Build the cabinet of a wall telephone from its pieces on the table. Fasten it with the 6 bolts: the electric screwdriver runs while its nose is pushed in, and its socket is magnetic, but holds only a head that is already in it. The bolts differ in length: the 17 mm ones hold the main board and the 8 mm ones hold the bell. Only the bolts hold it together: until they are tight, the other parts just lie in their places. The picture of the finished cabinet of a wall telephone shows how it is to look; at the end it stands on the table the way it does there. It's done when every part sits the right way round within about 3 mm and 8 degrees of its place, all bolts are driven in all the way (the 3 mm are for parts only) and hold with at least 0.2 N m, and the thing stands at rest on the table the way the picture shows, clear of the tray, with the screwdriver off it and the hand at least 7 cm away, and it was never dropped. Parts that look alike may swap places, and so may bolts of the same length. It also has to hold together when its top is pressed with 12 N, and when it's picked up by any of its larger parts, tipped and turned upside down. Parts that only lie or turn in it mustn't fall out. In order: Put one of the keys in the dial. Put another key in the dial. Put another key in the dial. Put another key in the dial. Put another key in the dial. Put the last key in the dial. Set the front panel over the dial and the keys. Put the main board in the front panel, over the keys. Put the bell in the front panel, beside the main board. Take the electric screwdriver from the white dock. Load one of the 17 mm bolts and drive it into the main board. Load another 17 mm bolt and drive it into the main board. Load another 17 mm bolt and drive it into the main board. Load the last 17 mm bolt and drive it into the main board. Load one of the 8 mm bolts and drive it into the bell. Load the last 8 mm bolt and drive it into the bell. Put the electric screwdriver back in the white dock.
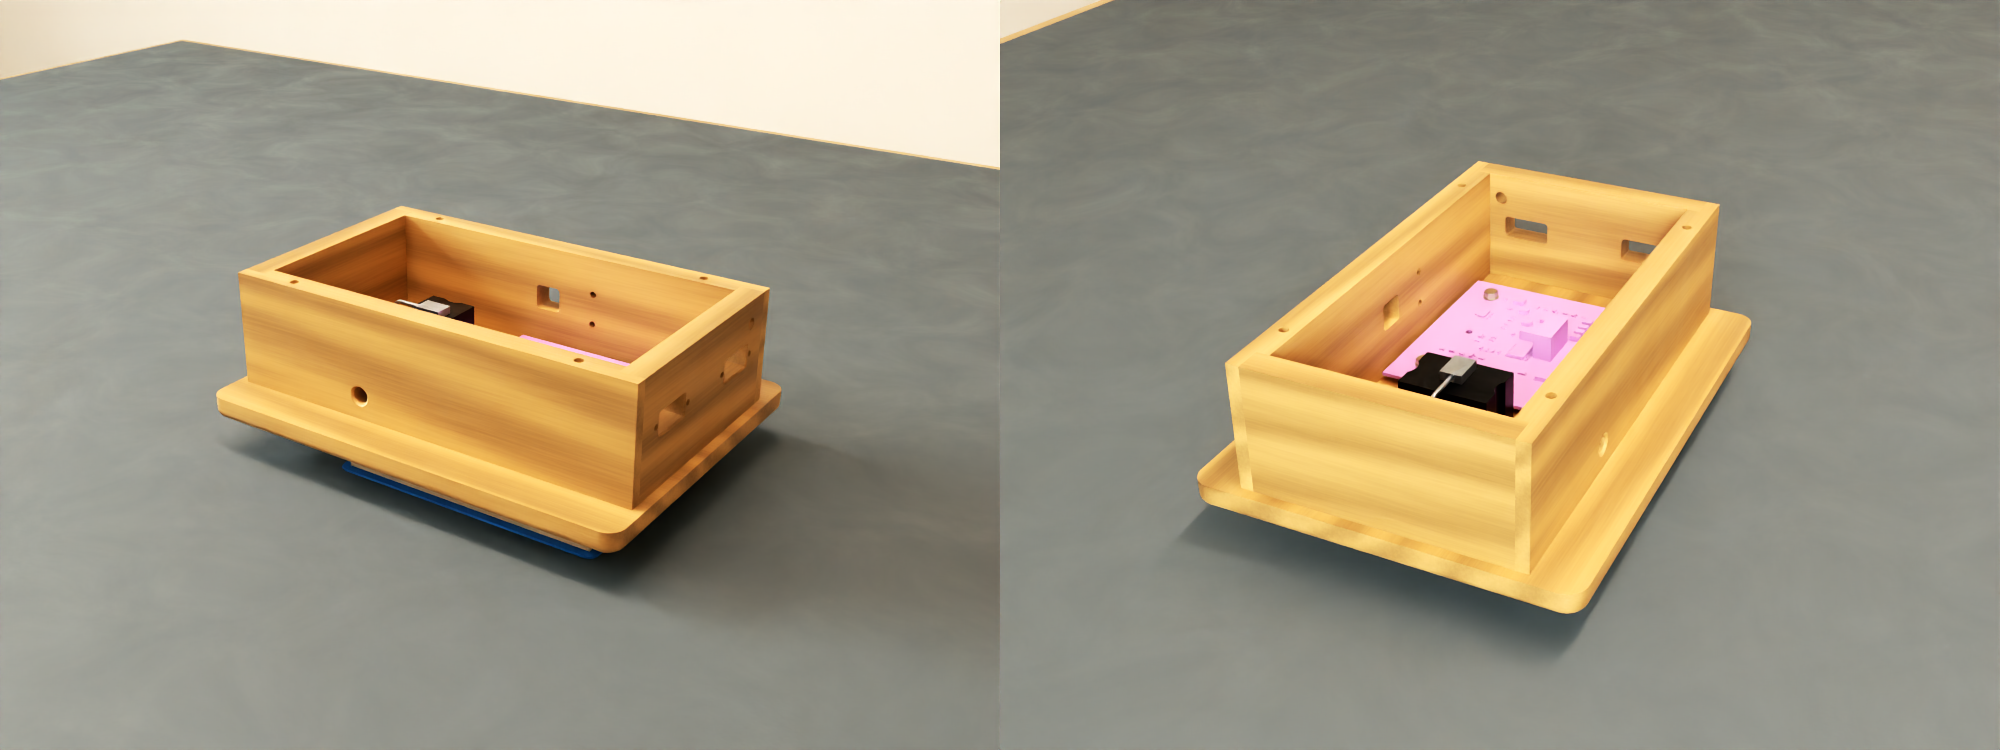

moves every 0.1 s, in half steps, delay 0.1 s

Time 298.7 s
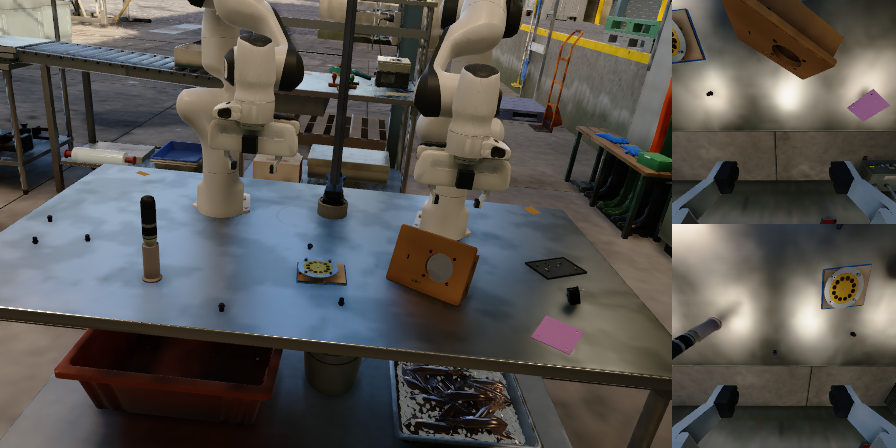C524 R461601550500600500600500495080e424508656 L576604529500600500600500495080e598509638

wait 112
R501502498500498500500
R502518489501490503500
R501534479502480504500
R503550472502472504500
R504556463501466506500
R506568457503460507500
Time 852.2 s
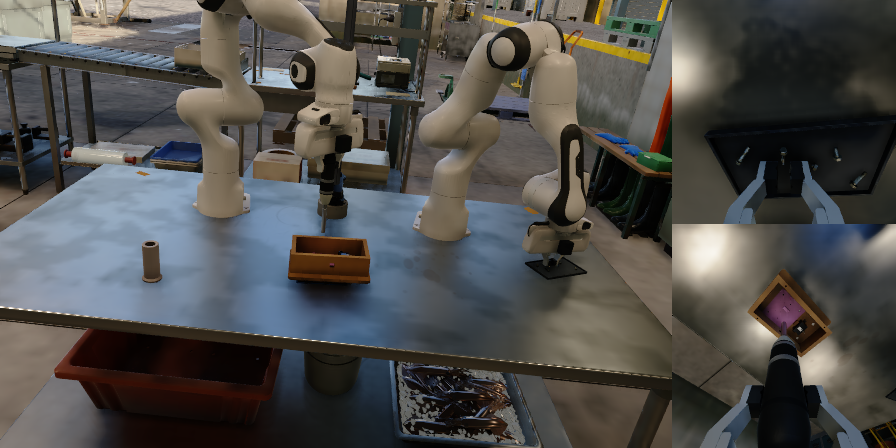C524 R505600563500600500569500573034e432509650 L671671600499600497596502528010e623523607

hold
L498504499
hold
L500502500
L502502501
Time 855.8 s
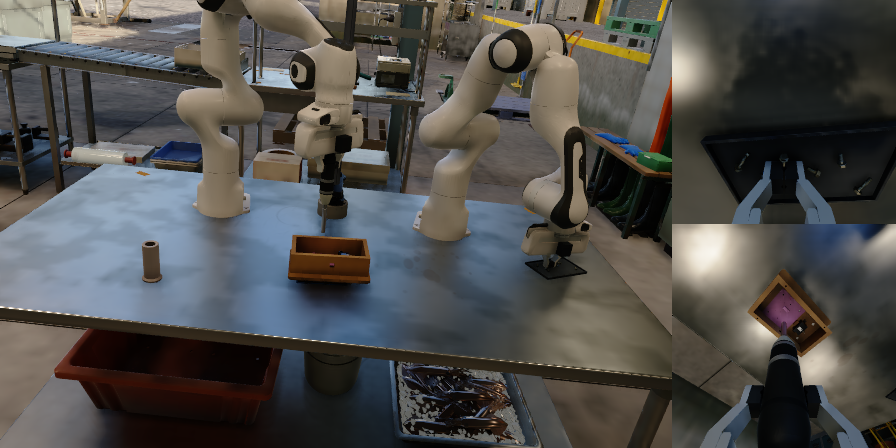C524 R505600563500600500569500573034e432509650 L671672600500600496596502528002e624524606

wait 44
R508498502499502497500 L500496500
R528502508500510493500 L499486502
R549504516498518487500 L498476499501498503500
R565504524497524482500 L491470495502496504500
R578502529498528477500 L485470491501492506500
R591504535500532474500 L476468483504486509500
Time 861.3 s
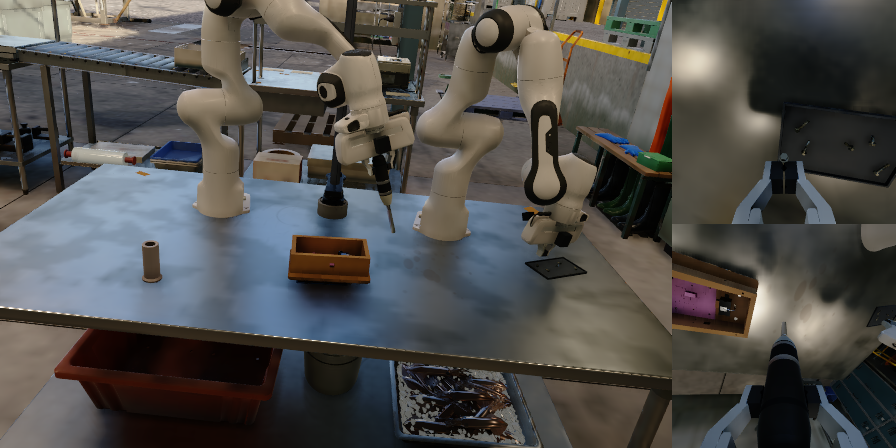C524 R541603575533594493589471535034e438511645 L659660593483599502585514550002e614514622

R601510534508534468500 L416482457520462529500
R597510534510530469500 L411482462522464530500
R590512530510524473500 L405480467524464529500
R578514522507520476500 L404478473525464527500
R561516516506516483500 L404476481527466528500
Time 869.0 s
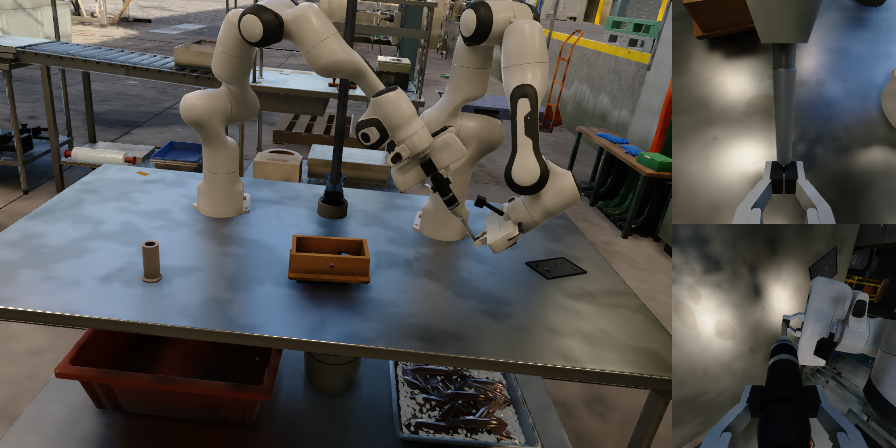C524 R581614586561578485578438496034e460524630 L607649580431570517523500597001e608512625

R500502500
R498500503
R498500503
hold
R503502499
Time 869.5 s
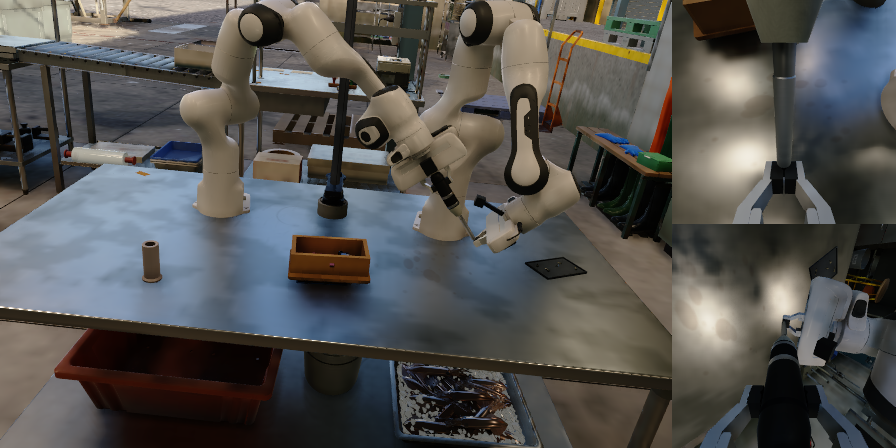C524 R580614586561578485578438496034e460524631 L607649580431570517523500597001e608512625

hold
hold
hold
hold
hold
hold
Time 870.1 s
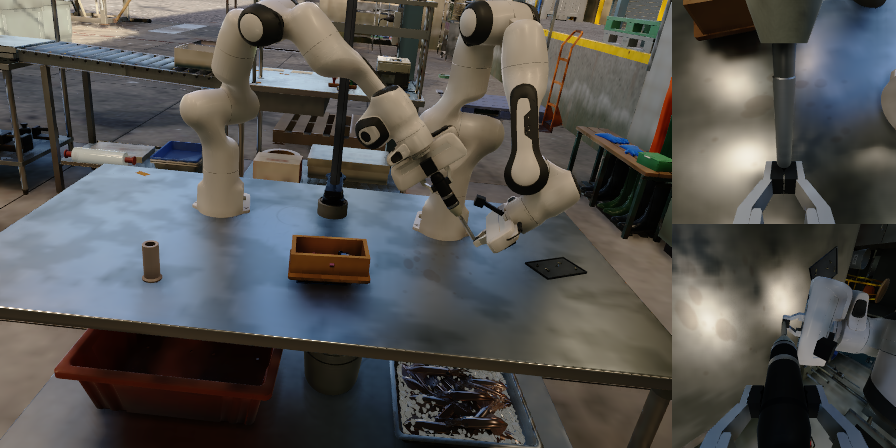C524 R580613586561578485578438496034e460524630 L607649580431570517523500597001e608512625

R502502501
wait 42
L497500501500500500514
L497500501500500500506
hold
hold
hold
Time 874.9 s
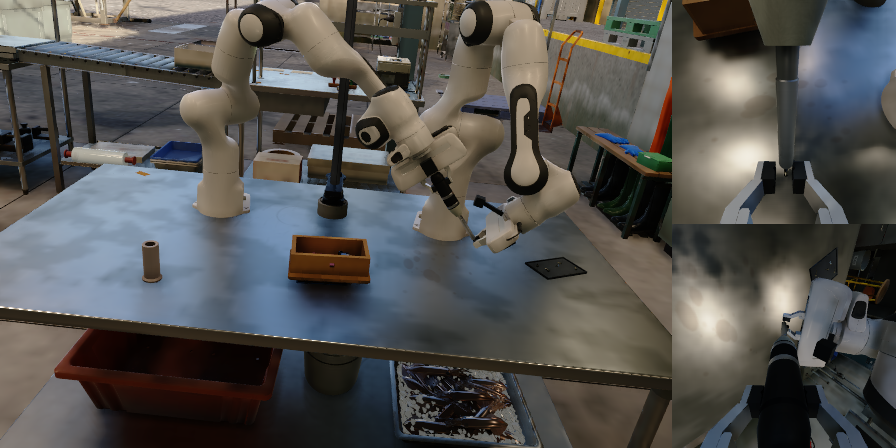C524 R581614586561578485578438496034e460524630 L607649580431570517523500597010e608512625

L500498500500500500496
hold
L498500499500500500496
L498500499
L500500500500500500504
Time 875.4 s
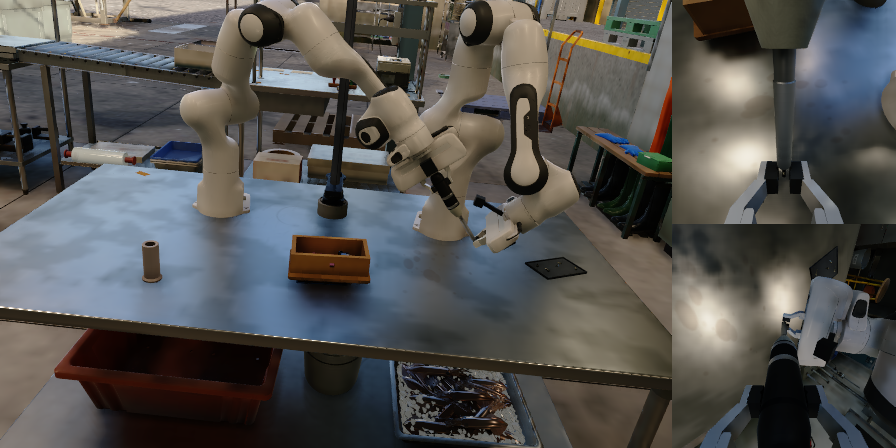C524 R581614586561578485578438496034e460524630 L607649580431570517523500597009e608512625

R502500501 L500498500
hold
hold
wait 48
L500500500500500500515
L500500500500500500505
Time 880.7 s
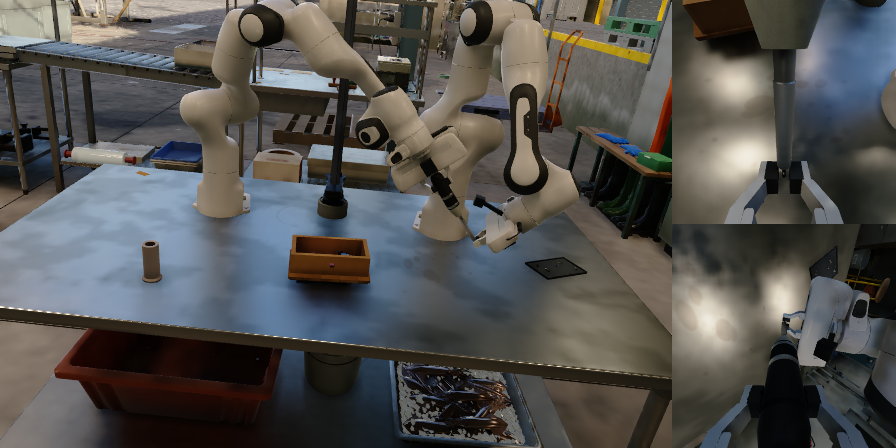C524 R581614586561578485578438496034e460524631 L607649580431570517523500597009e608512625

hold
hold
hold
hold
hold
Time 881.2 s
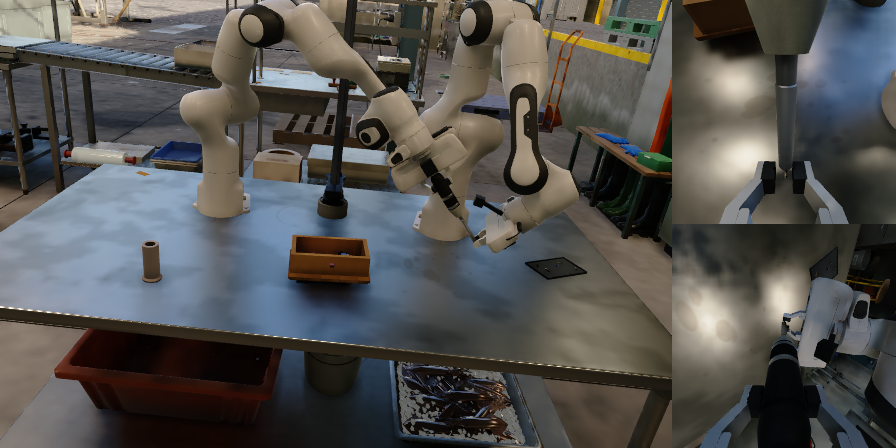C524 R581614586561578486578438496034e460524630 L607649580431570517523500597014e608512625

hold
hold
hold
hold
hold
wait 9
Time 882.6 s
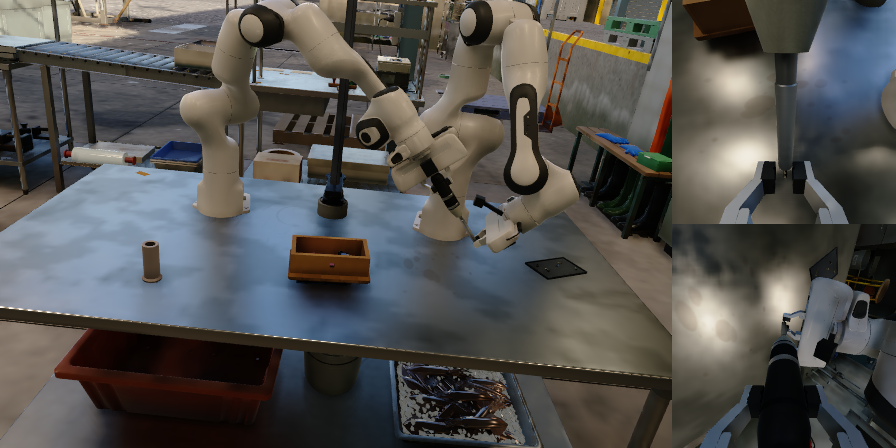C524 R581614586561578486578438496034e460524630 L607649580431570517523500597014e608512625

hold
hold
hold
hold
hold
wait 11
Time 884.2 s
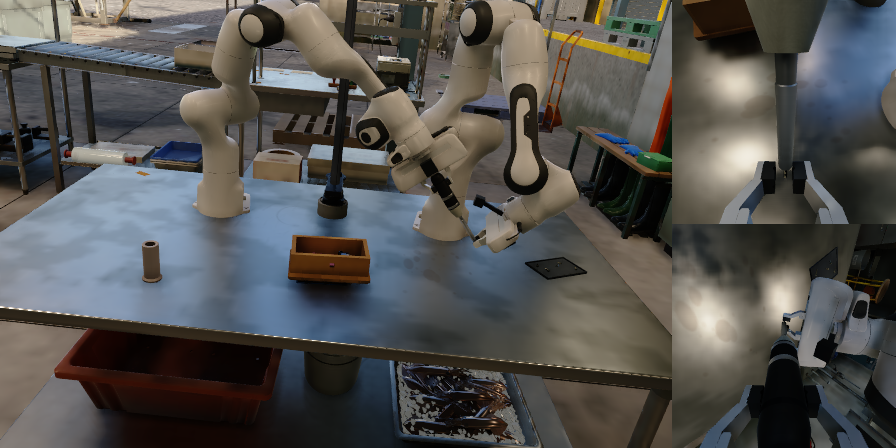C524 R581614586561578486578438496034e460524630 L607649580431570517523500597014e608512625

hold
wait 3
R496494500 L504494498
R490486501500498500500 L511488493503498499500
R479476499496496502500 L524484484505494496500
R468468494494492506500 L534484476509490494500
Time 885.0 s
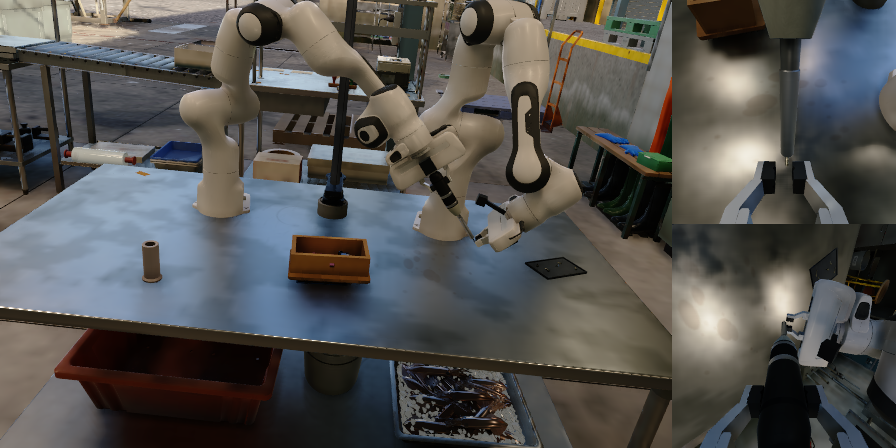C524 R579613586561578486579438497034e459523630 L609648579431570517522498598014e608512626

R455462489492486509500 L545486462514484490500
R444458484490480513500 L555488449517478484500
R433456480487472518500 L564492438522470480500
R421456472484466523500 L568496432525464475500
R411460466483460524500 L573502432527458472500e484518450
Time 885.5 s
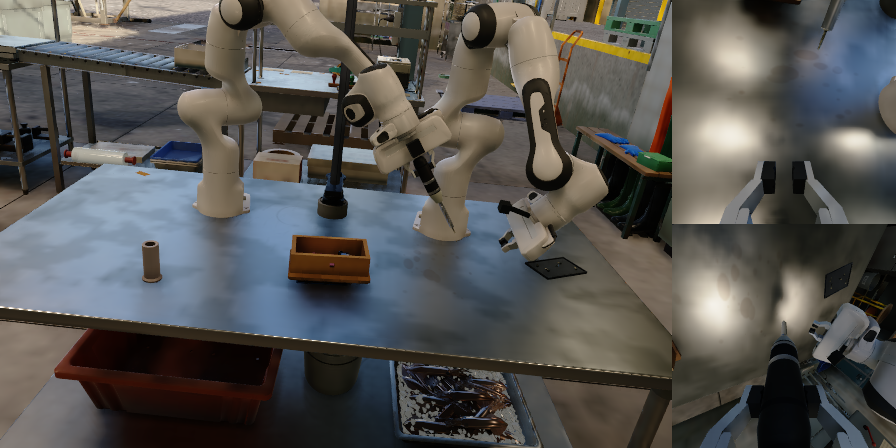C524 R564602582553584488584449519034e447516636 L623644566438577515500481598014e608513622

R406464466482458526500 L578502438528454470503
R404474465483456527500 L579506452528450470500
R404482465484454526500 L577510467525448471500
R403488463487454525500 L572516486522446469496
R403492463489454526500 L568520504520444468500
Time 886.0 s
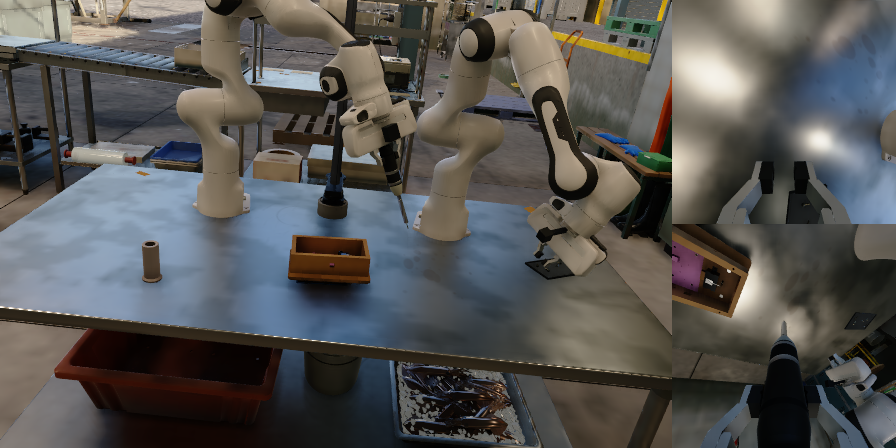C524 R539595573536593493576475560034e437510648 L644646553455588512450463578017e605518609

R404494462490452527500 L561522523519442469500
R406500458493450526500 L555524541516442470500e484504492
R408506459494450525500 L548526555513442471500
R406514461495452523500 L542530568511442471500
R412522467498456522500 L537532581508444472500
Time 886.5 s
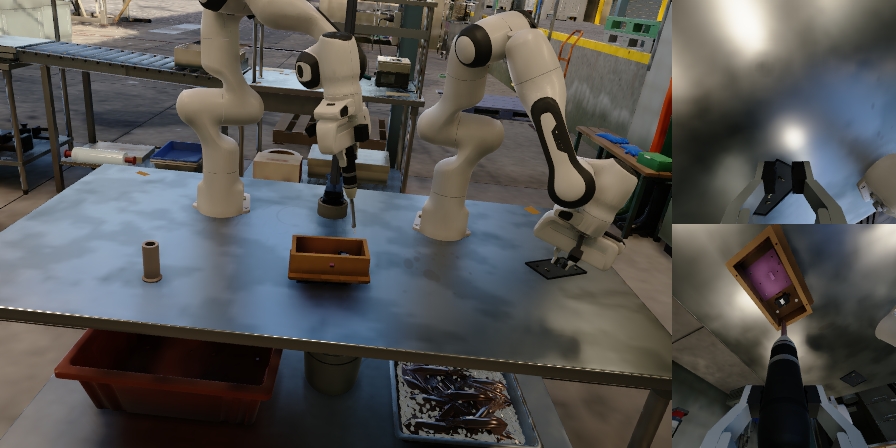C524 R514596563516599497544496590034e432509651 L659652562475597508409474532013e602520606

R421534472500462519500 L530532592507446474500
R436544477501470514500 L522534594505448477500
R454550483500476512500 L513538590504452479500
R473550490500484507500 L508540582502460482500
R486548496501492506500 L507538568499470486500
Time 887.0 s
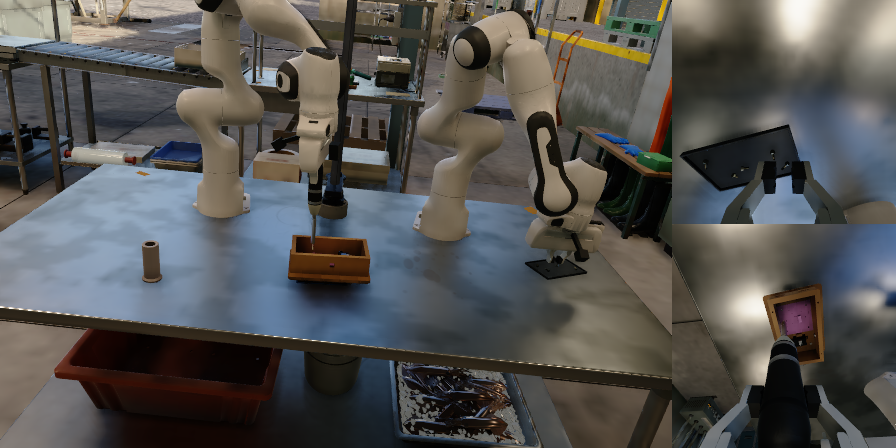C524 R497607557502600499515500599034e431510648 L666661585494600505402495483013e600521605

R494542499501498503500 L506534551501478491500
R499532502 L503530533501486494500
R499518502 L502528515500492496500
L501524506
R500500500 L500516500
